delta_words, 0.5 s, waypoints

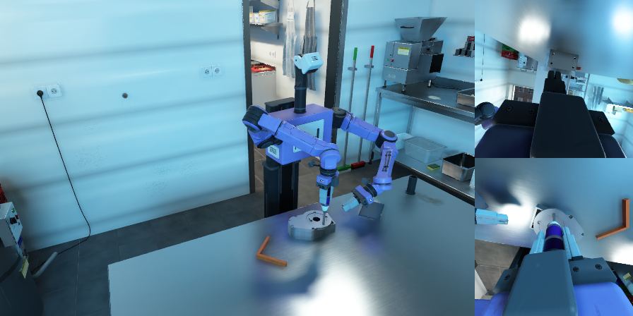R 338 764 1165, 0 100 0, -69 0 -72, 35. L 463 887 1269, -85 48 -20, 23 1 -97, 2. Base. Camera 964, -2 43 90, 100 5 0

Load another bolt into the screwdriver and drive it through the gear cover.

R right 37 up 38 away 32 ccw 1 close 10 L up 1 away 1 tipaway 0 close 1 B500500499
